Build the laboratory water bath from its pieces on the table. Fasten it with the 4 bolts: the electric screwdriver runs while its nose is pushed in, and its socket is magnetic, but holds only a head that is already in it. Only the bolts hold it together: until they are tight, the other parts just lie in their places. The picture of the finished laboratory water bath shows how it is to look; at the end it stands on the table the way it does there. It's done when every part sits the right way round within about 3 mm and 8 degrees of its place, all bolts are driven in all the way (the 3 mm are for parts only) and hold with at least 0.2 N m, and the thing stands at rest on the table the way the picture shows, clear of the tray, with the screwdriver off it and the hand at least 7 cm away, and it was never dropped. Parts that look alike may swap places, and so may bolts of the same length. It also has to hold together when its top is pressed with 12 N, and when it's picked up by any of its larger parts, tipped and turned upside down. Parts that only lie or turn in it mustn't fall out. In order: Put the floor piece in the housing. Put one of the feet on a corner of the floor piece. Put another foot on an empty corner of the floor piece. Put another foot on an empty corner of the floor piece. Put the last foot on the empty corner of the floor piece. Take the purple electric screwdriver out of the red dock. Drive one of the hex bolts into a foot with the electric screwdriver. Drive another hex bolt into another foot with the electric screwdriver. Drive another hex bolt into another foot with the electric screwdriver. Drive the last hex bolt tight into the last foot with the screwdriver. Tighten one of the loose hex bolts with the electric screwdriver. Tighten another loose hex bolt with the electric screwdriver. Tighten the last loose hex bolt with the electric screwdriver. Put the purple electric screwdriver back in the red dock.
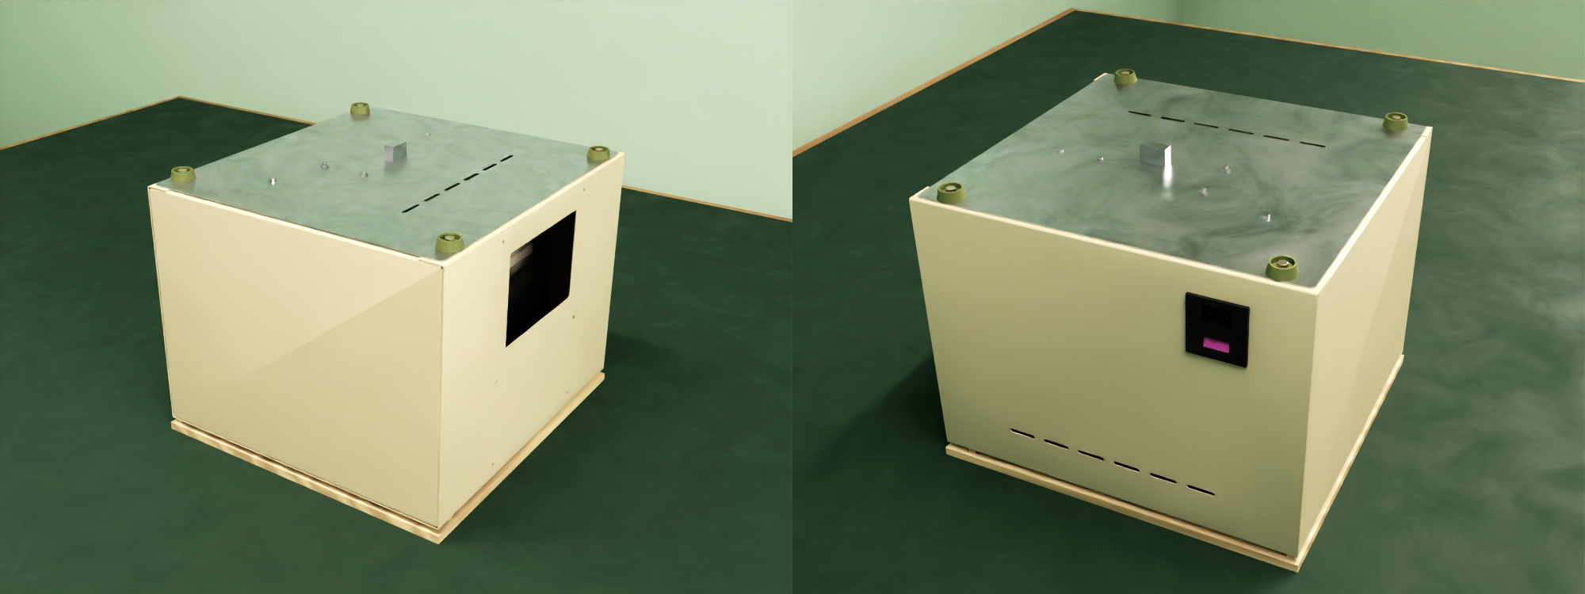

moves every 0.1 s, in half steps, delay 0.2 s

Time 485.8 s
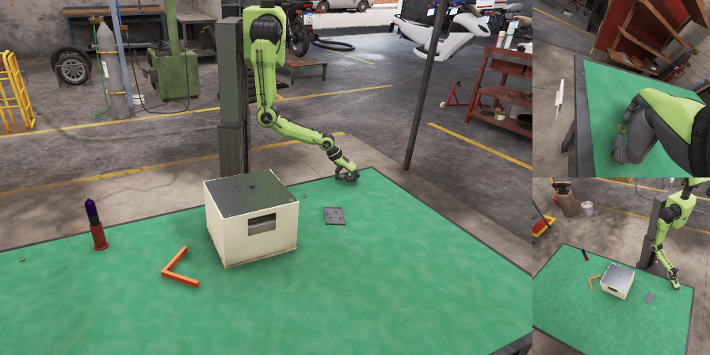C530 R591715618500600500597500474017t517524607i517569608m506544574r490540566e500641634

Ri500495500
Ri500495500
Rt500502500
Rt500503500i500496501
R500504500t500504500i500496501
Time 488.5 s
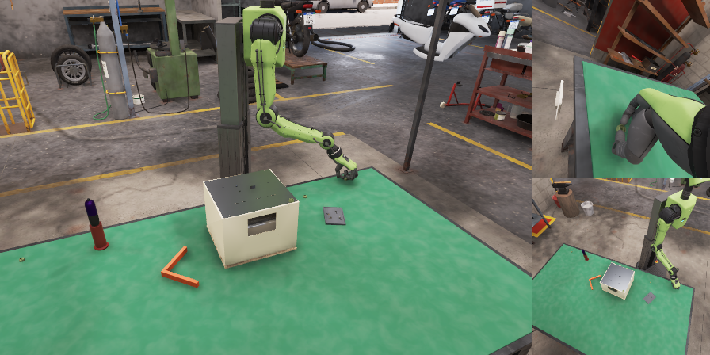C530 R591713618500600500597500474004t518532607i519559608m507544569r490541561e499641634

hold
hold
hold
hold
hold
hold
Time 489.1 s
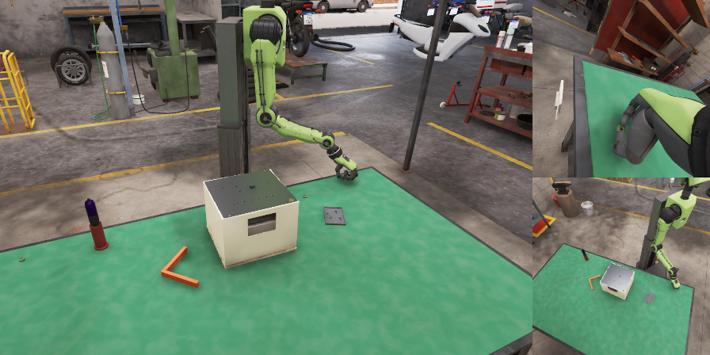C530 R591713618500600500597500474004t517532607i519559609m507544569r490541561e499641634

hold
hold
hold
hold
hold
hold
hold
hold
Ri500496498
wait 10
R501480496501502499500
R503456489501506499500
R503438480501508499500
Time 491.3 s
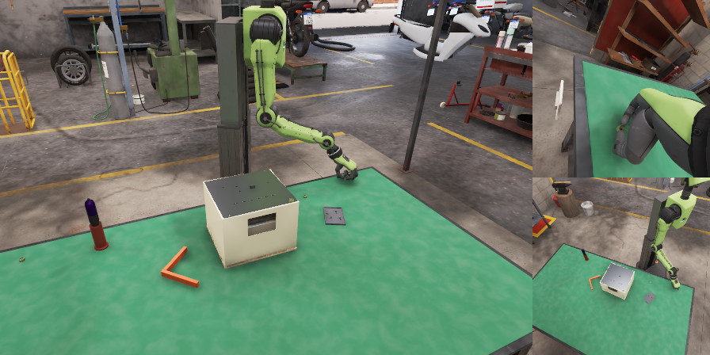C530 R591713618500600500596500474004t517532607i518559608m507544569r490541561e498641634

R503432472500510497500
R502430467499510499500
R499430467499512499500
R499430467499512499500
R497430469499512499500
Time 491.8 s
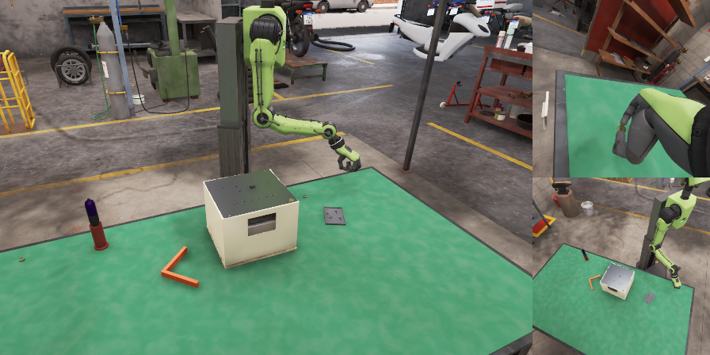C530 R592697612502600500594498467004t517532607i518559608m507544568r490541561e496641630

R497428469497512497500
R496430467497512497500
R495432469497512497500
R496430470496512496500
R495428472496510496500
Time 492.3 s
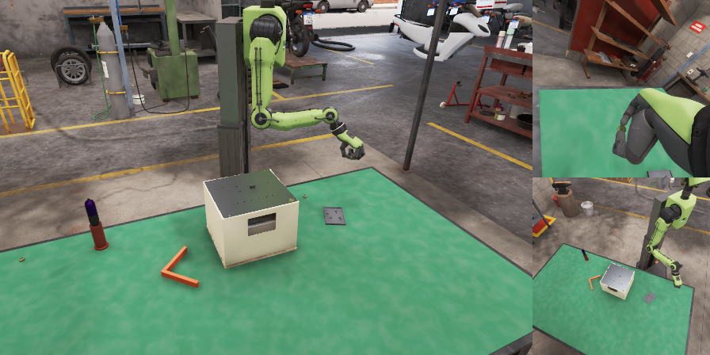C530 R591678603504600498590496456004t517532607i518559608m507544568r490541561e494639621

R493428473496510496500
R493432473496510496500
R493438476496510496500
R493446482496508496500
R494458486496506496500
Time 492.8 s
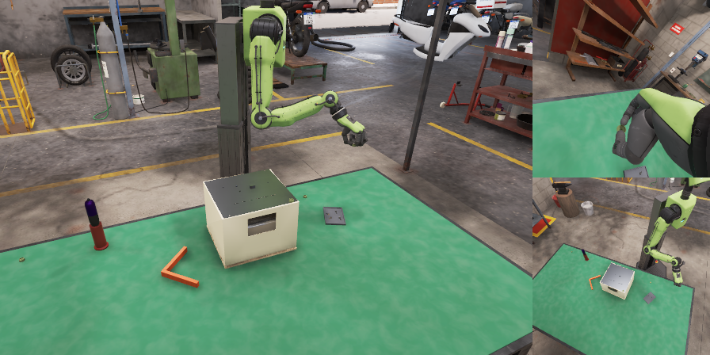C530 R590659596508599493584490447004t517532607i518559608m507544568r490541561e494636611

R496476490
R499492496500502500500
R500498500
hold
hold
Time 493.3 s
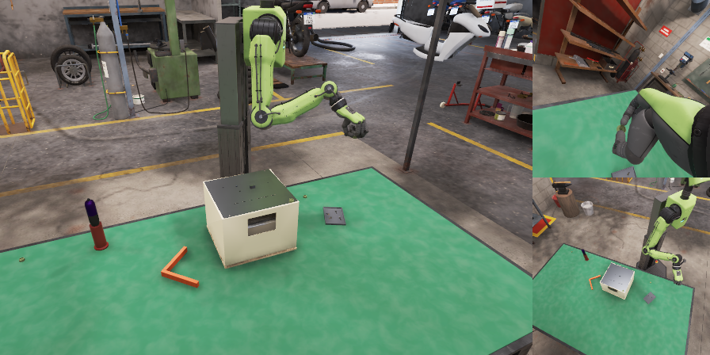C530 R588649592510599490581486443004t517532607i518559608m507544568r490541561e495633605

hold
R497500497500500500500 B500500494
R490502490499504501500 B500500484
R478502480497508500500 B500500471
R469502474499510499500 B500500460
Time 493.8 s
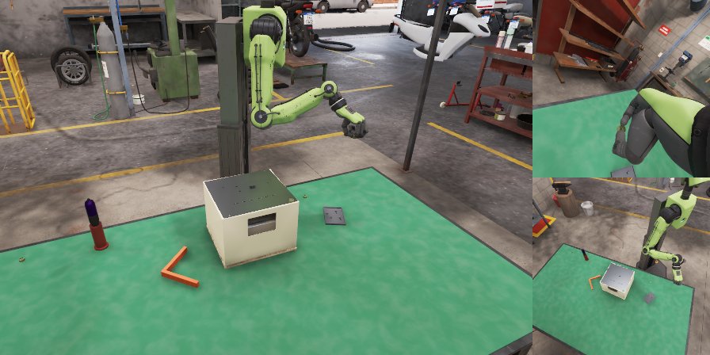C530 R586649589509599490579486440004t517532607i518559608m507544568r490541561e492633604

R465502473499510499500 B500500451
R466502474497510500500 B500500442
R469502480497510500500 B500500435
R470500484497508500500 B500500429
R475500488497506500500 B500500426
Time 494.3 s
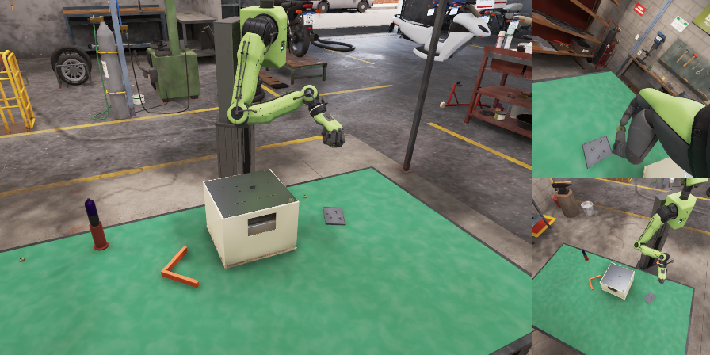C530 R559650568507599486561485423004t517532607i518559608m507544568r490541561e472628598

R479500493499506499500 B500500423
R486500494 B500500423
R493500499499502501500 B500500424
R500500500 B500500427
R507498501500498500500 B500500432
